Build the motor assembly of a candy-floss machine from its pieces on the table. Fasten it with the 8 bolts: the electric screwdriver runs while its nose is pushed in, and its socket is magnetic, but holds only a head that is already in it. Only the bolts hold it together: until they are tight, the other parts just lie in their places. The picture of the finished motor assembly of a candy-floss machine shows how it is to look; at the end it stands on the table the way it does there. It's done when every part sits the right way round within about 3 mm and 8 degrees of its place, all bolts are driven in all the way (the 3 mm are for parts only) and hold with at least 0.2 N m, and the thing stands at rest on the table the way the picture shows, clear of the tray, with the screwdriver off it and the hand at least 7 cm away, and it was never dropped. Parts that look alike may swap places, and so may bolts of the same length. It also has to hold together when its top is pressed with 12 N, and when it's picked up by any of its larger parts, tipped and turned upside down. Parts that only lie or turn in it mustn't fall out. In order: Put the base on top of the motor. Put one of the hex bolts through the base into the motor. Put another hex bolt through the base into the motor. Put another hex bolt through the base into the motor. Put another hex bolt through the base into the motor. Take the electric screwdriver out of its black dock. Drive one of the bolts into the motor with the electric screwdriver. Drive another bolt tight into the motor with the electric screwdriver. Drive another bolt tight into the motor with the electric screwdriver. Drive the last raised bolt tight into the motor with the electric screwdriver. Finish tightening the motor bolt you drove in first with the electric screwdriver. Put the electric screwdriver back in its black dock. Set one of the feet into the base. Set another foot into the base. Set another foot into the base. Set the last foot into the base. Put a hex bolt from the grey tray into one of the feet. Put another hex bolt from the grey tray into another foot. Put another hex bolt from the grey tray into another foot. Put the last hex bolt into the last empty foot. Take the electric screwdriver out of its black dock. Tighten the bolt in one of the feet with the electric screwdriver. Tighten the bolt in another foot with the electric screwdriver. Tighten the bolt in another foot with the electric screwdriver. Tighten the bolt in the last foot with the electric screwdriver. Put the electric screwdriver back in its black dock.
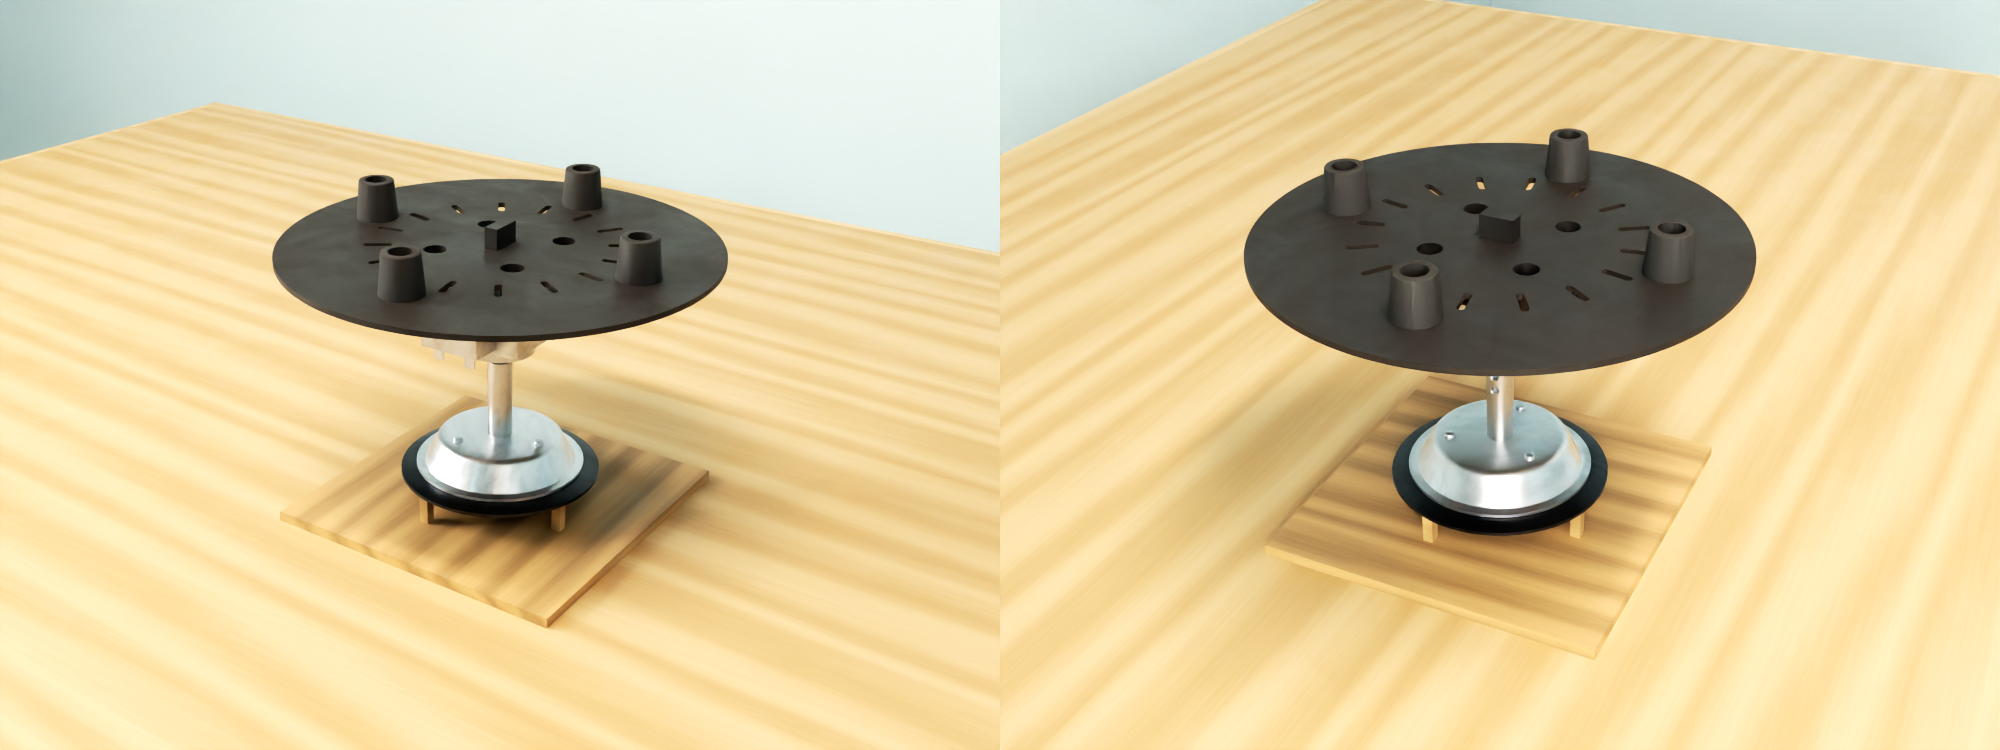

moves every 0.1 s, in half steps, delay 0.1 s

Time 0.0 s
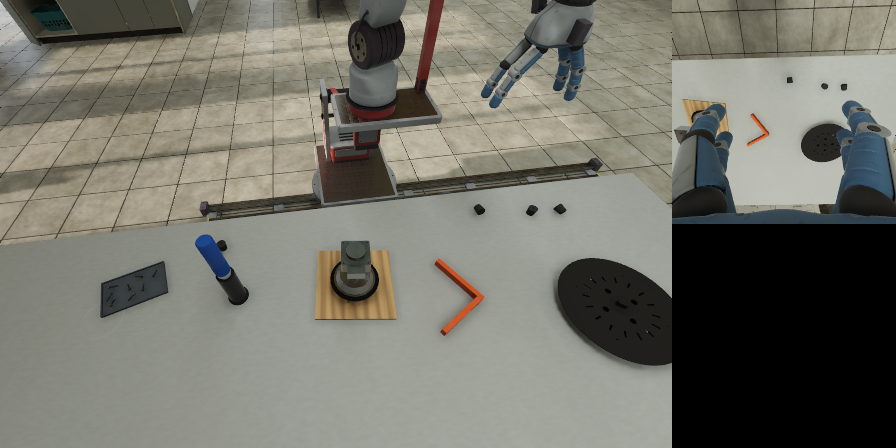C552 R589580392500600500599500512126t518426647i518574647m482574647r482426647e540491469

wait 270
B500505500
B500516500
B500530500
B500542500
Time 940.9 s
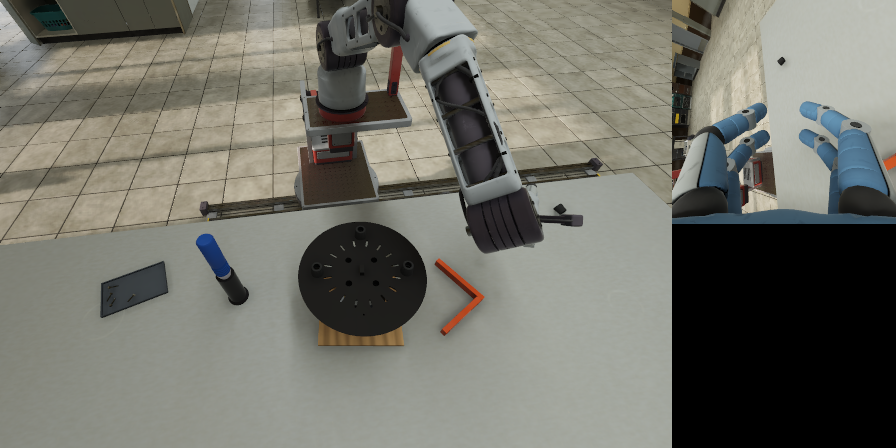C552 R593623352552565555491568427036t518474646i518526647m482526647r482474647e531545400

R594528548503510543500
R594532548502512542500
R594536548500514541500
R594534548495516541500
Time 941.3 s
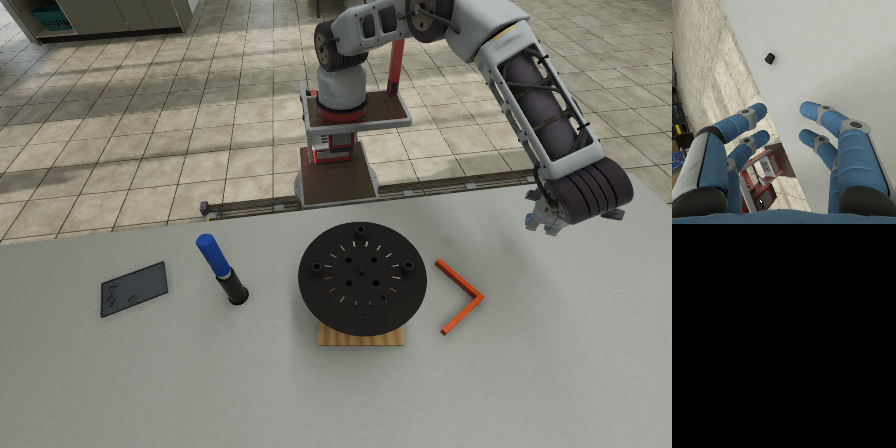C552 R613631363534578552463562431036t518474646i518526647m482526647r482474647e548547406

R591536551492518539500
R590538553488518537500
R591538551485520535500
R589540550480524535500
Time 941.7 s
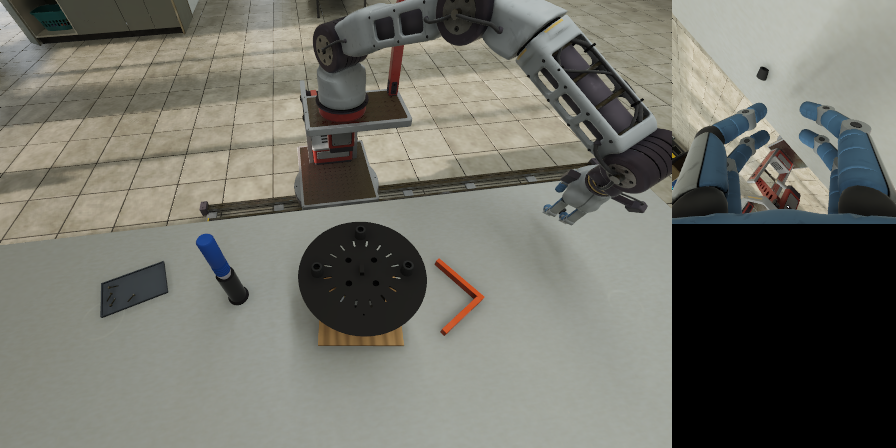C552 R632639374516589542439542433036t518474646i518526647m482526647r482474647e564552415

R585544548476528535500
R583548544472530530500
R567548535468532524500
R549542527467530518500
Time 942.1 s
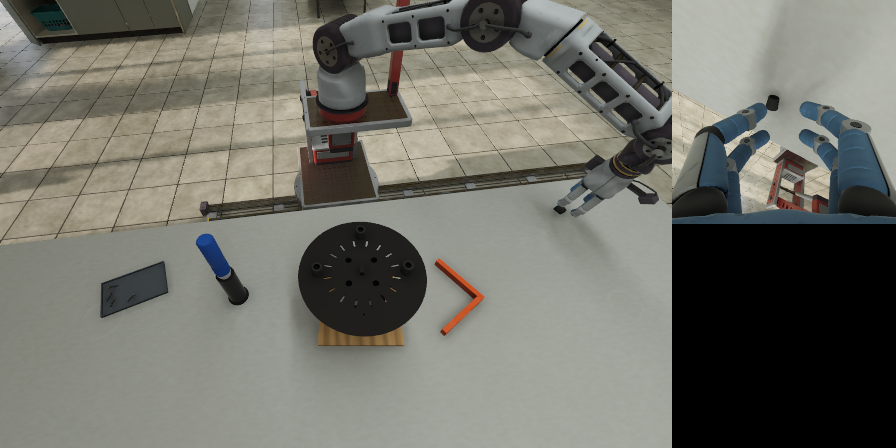C552 R649650383501598521419513444036t518474646i518526647m482526647r482474647e578558426

R529534518471524511500
R514526512477518503500
R504512505488510500500
R502504501
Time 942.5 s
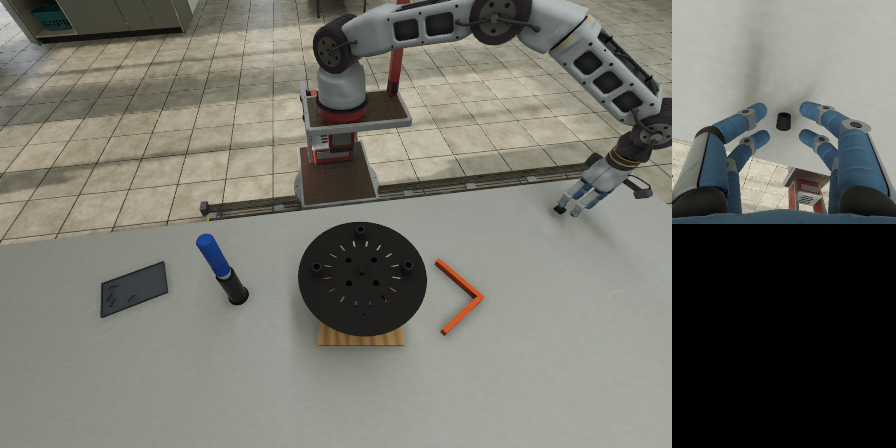C552 R653655385498600505411501454036t518474646i518526647m482526647r482474647e582557432

hold
R499500502500500500500
hold
hold
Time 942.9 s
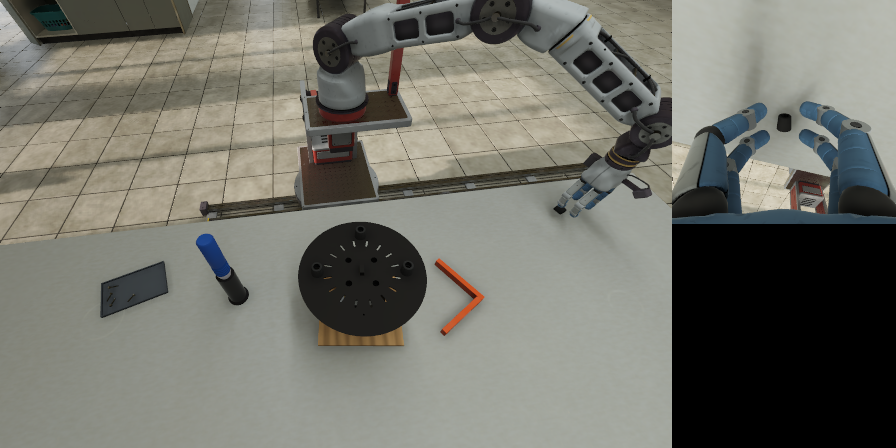C552 R653655385498600505411501455036t518474646i518526647m482526647r482474647e582557432

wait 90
R500502500
R500514500499506502500
R499528497499512502500
R499534497500514500500
R498532499501510498500
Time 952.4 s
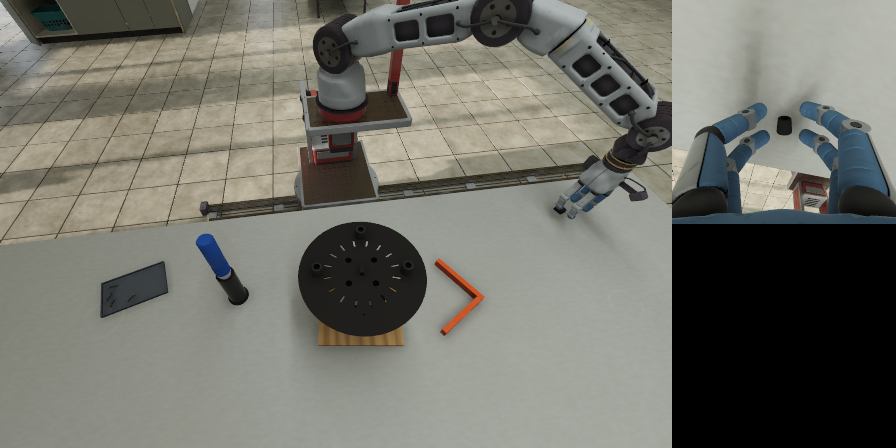C552 R652660385498600505409500460036t518474646i518526647m482526647r482474647e583560431

R499530502500506500500
R500524500
R500512500
R500504500
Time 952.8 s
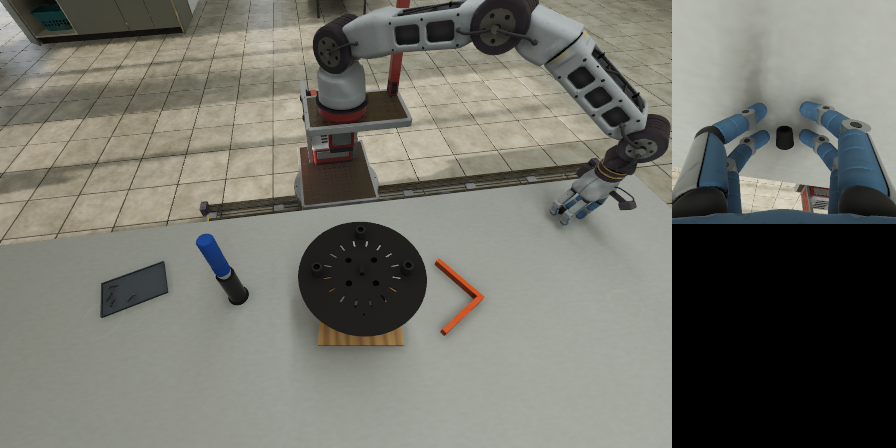C552 R652665385498600505407500463036t518474646i518526647m482526647r482474647e583562431

hold
hold
Ri500501500
hold
hold
hold
hold
Ri500501501
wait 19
Rt500502500i500498500m500497500r500503500
Rt500506500i500494500m500493500r500507500
Rt500509500i500490500m500490500r500509500
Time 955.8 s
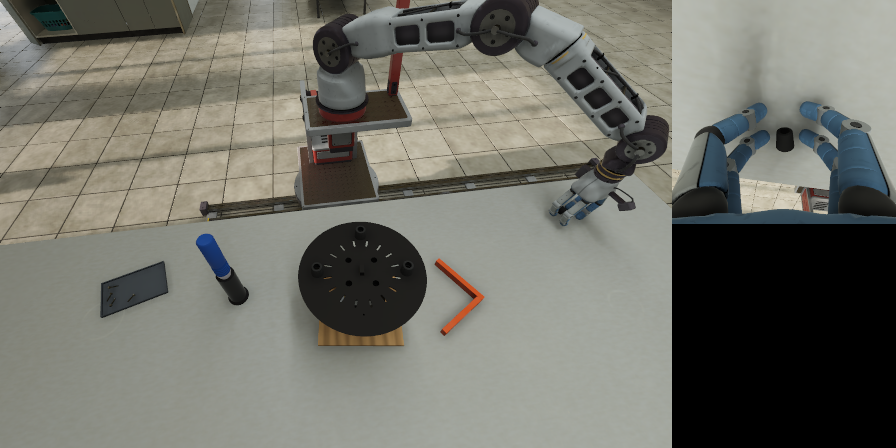C552 R652665385498600505407500463035t518475646i518525647m482525647r482475647e583562431

Rt500511500i500488500m500490500r500510500
Rt500503499i500494498m500495498r500505498
Rt500504498i500492497m500491497r500509497
hold
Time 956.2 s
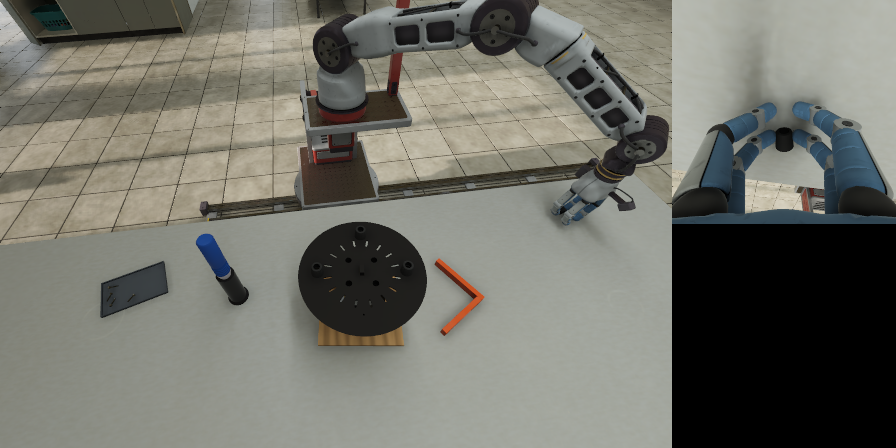C552 R652665385498600505407500463016t518484646i518516646m482517646r482483646e583562431

Rt500504499i500494498m500490497r500510497
Ri500496499
Ri500498500
hold
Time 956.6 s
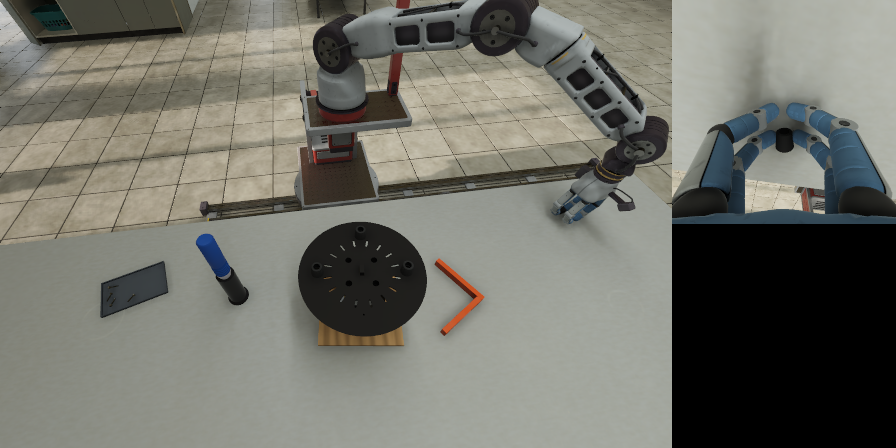C552 R652665385498600505407500463005t518488644i518510644m482516646r482484646e583562431

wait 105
R501492498
R502476497501498498500
R498468483510492494500
R491470463520486488500
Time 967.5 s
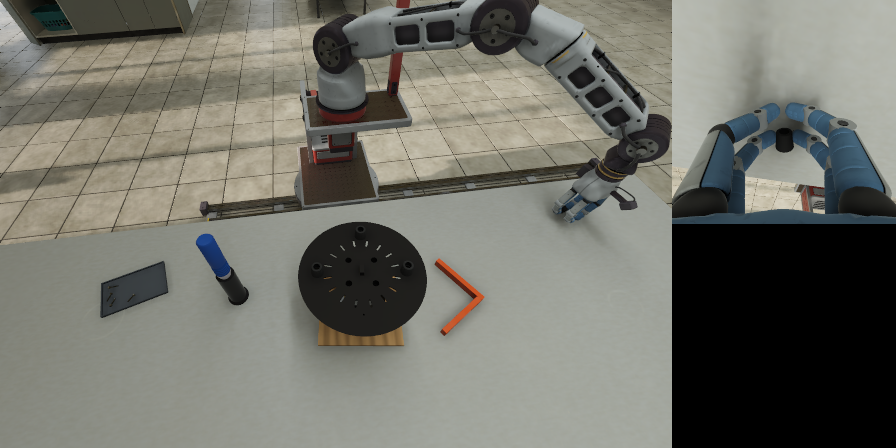C552 R653662385499600506408501462005t518488644i518510644m482516646r482484646e582561430

R472472443526480482500
R450466433526478478500
R434464429524480474500
R427462429518482471500
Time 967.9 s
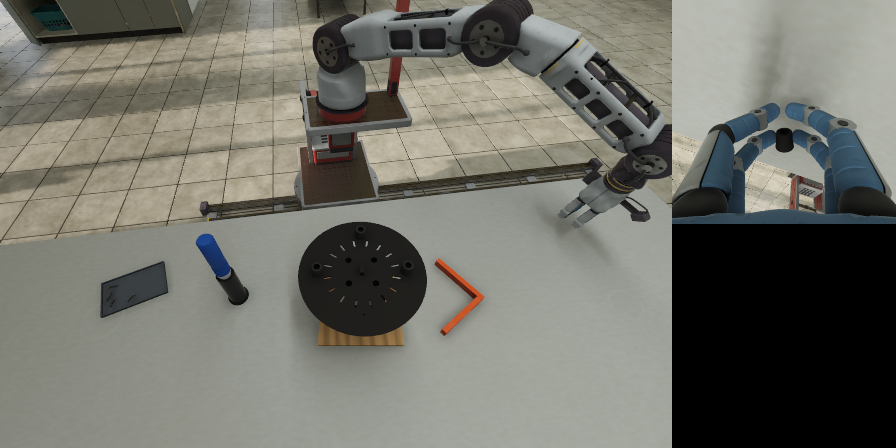C552 R645655373510596525415521451005t518488644i518510644m482516646r482484646e572564417

R421462433514482471500
R415464434509484471500
R413464438507488472500
R415462439504488472500
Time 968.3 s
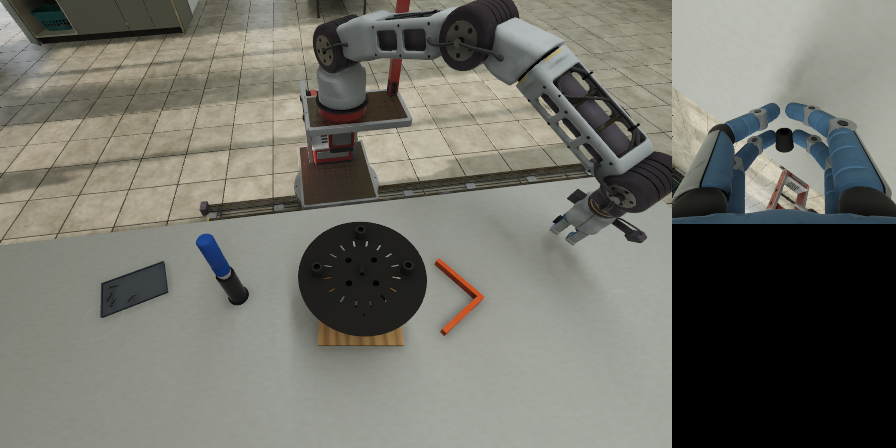C552 R629647358527590535429543444005t518489644i518510644m482516646r482484646e557558407

R416464441502488471500
R412466444500490472500
R410466445498492471500
R409464446495492472500
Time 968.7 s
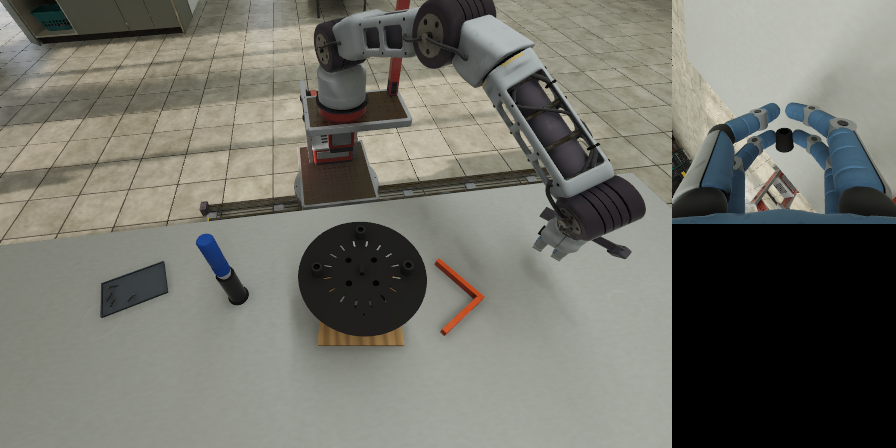C552 R610639345542582539445557439005t518489644i518510644m482516646r482484646e542554400

R408468448493492471500
R412470448491492472500
R412470448489492471500
R411470450487494470500
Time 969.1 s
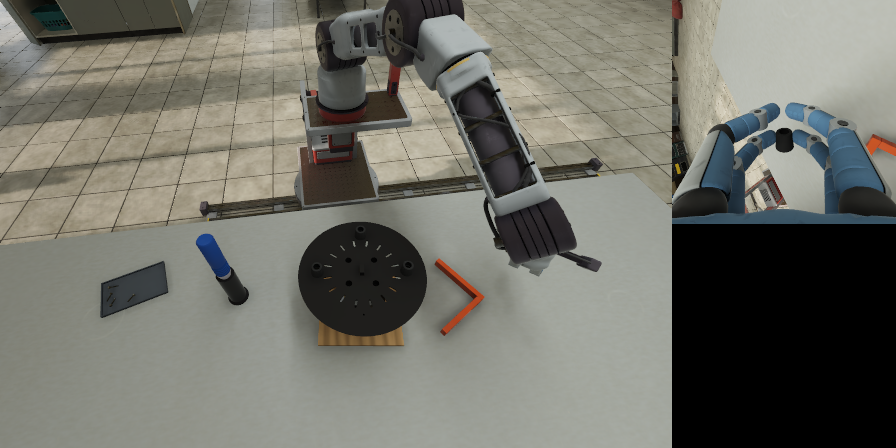C552 R591631334557573537462564433005t518489644i518510644m482516646r482484646e527553395

R407474450484496471500
R406474452483496472500
R406474452482496471500
R405474453478496469500
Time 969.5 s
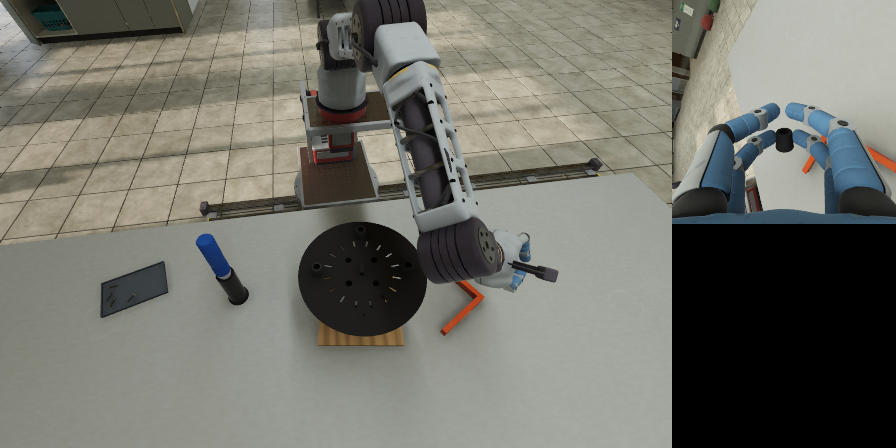C552 R571625323571563531478562424005t518489644i518510644m482516646r482484646e512554391

R404474455475498470500
R405476456473500471500
R404478458470500472500
R402482459467502470500
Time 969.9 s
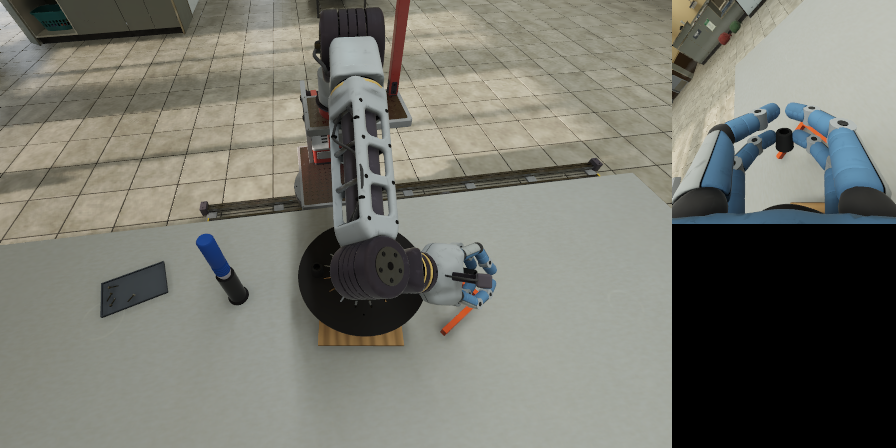C552 R551619312584551521492549413005t518489644i518510644m482516646r482484646e497558389

R400482462462504470500
R400484465457504471500
R404488471451506473500
R407492478448510473500
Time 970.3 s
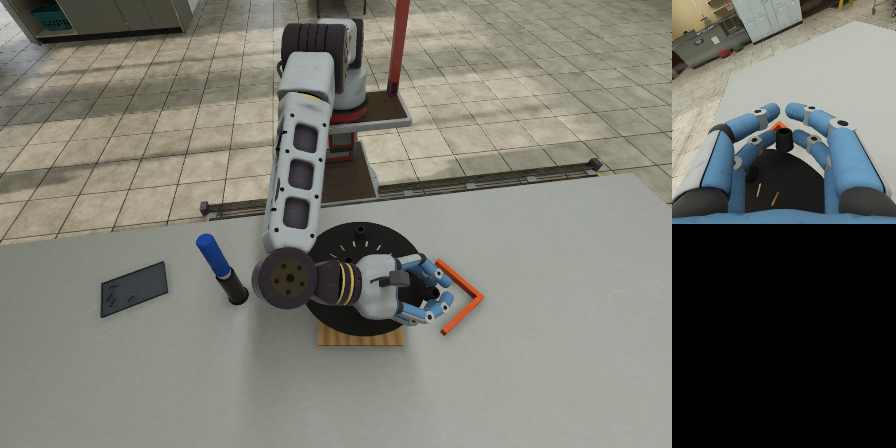C552 R530615304593535506498522402005t518489644i518510644m482516646r482484646e483562389

R412498485462508481500
R419508493484504491500
R435514502
R455514511
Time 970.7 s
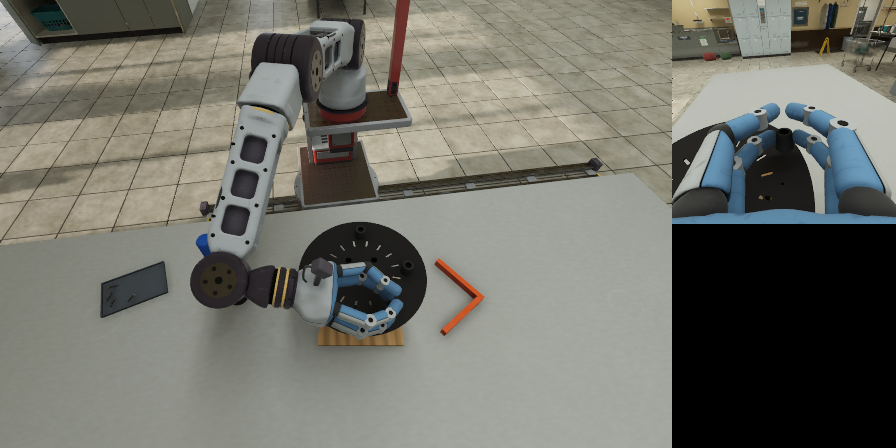C552 R511615301597524495494500400005t518489644i518510644m482516646r482484646e472566390

R478514511
hold
hold
R502500501
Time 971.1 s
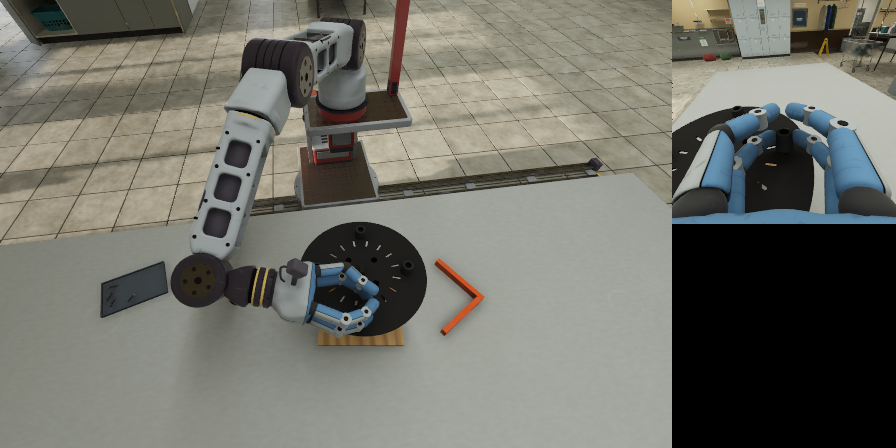C552 R507617302597524495494500400005t518489644i518510644m482516646r482484646e471567390

hold
R500500500
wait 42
R500508500
R497516501
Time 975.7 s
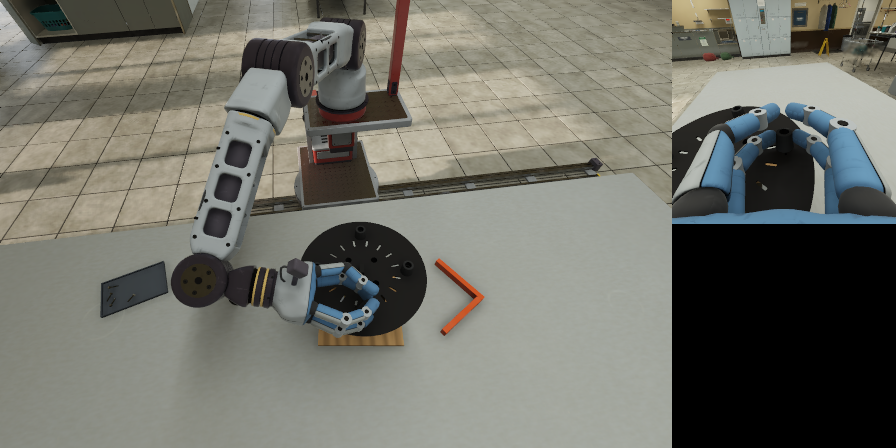C552 R507617302597524495494501400005t518489644i518510644m482516646r482484646e471567390

R497518501
R498512499
R501508498
hold
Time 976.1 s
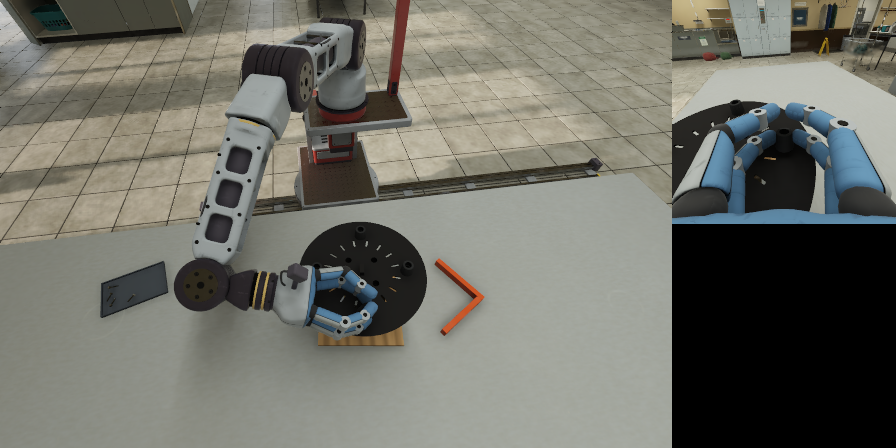C552 R506620302597524495494501400005t518489644i518510644m482516646r482484646e471569389

Rt500498501i500502501m500494498r500507498
Rt500493502i500508502m500500499r500500499
Rt500490502i500512502m500505500r500495500
Rt500491501i500511502m500506500r500494500
